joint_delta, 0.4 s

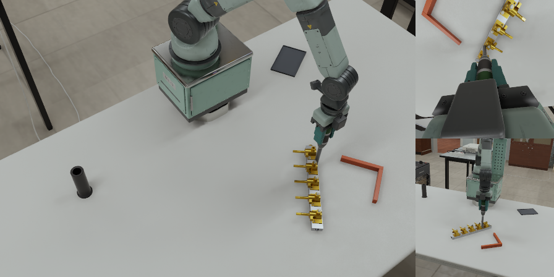R joints -20 39 -1 108 2 33 18, 440 126 167, 0 1 -100, 0 -100 -1, 32. Camera 962 -648 1276, -50 35 -79, 57 82 0

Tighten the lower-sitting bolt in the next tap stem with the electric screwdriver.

R498506498500499495502490
